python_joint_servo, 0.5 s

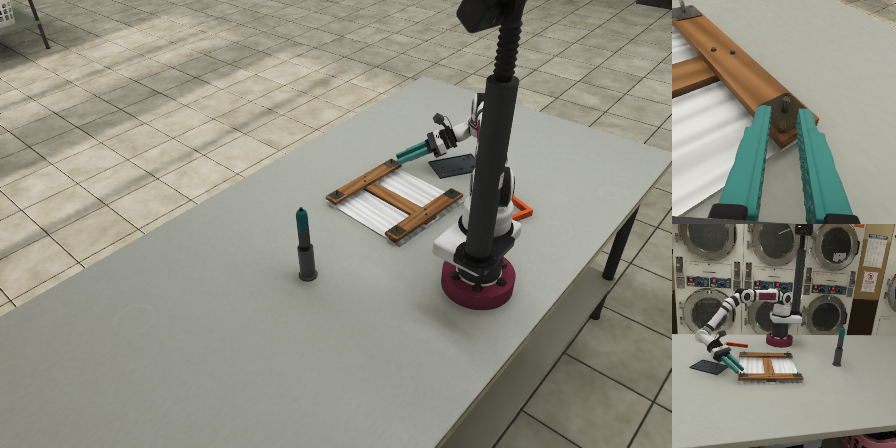R joints 56 79 55 36 97 16, 448 -279 47, 65 64 -40, 70 -71 1, 20. Camera -442 906 975, 55 -55 -62, -73 -68 -5
arm.servo_j([0.983, 1.379, 0.959, 0.626, 1.697, 0.273])
arm.gripper.move(0.020)

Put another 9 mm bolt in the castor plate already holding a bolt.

arm.servo_j([1.001, 1.215, 1.115, 0.583, 1.537, 0.010])
arm.gripper.move(0.010)
